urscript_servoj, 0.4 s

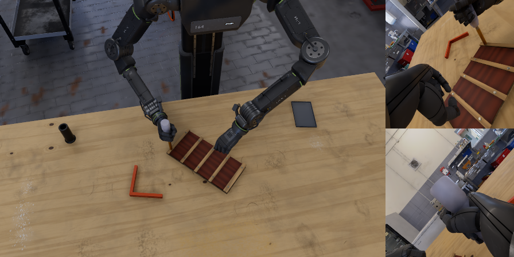R joints -16 37 -26 97 44 35 74, 436 -198 176, 58 81 12, 80 -59 8, 0, tips 30 55 86, 16 30 59, 5 29 59, -8 25 56, -18 25 54. L joints 75 21 -111 85 73 -26 5, 495 -30 126, 0 0 -100, -38 92 0, 4, tips 15 -27 90, 15 -52 92, 5 -36 62, -9 -34 56, -18 -33 50. Torso joints 830. Base. Camera 1075 -268 1200, -54 10 -84, 18 98 1
servoj([-0.2827, 0.6545, -0.4538, 1.6858, 0.7707, 0.6038, 1.2866]) # right
rq_move(255) # right
set_thumb([0.030, 0.055, 0.086]) # right
set_index([0.016, 0.030, 0.059]) # right
set_middle([0.005, 0.029, 0.059]) # right
set_ring([-0.008, 0.025, 0.056]) # right
set_little([-0.018, 0.025, 0.054]) # right
servoj([1.3040, 0.3668, -1.9335, 1.4829, 1.2735, -0.4605, 0.0900]) # left
rq_move(242) # left
set_thumb([0.015, -0.027, 0.090]) # left
set_index([0.015, -0.052, 0.092]) # left
set_middle([0.005, -0.036, 0.062]) # left
set_ring([-0.009, -0.034, 0.056]) # left
set_little([-0.018, -0.033, 0.050]) # left
set_torso([0.830])
set_base([0.000, 0.000, 0.0000])

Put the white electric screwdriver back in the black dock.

servoj([-0.2402, 0.7181, -0.5100, 1.5750, 0.8201, 0.7905, 1.6155]) # right
set_thumb([0.028, 0.059, 0.083]) # right
set_index([0.018, 0.039, 0.046]) # right
set_middle([0.004, 0.039, 0.047]) # right
set_ring([-0.008, 0.036, 0.043]) # right
set_little([-0.018, 0.033, 0.039]) # right
servoj([1.3040, 0.3661, -1.9336, 1.4815, 1.2753, -0.4604, 0.0884]) # left
rq_move(241) # left
